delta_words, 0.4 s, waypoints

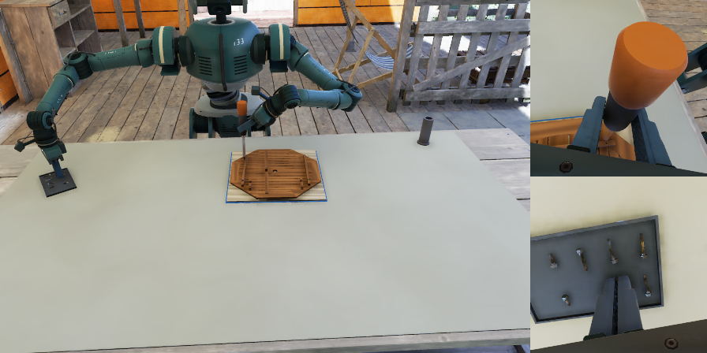R -739 778 1203, 1 100 0, -61 0 79, 2. L -85 640 1283, -75 61 24, 30 0 95, 29. Base. Camera 793, -1 55 83, 100 1 0

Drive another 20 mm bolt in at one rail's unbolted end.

R right 0 close 2 L left 1 down 4 tipaway 0 close 29 B500500500
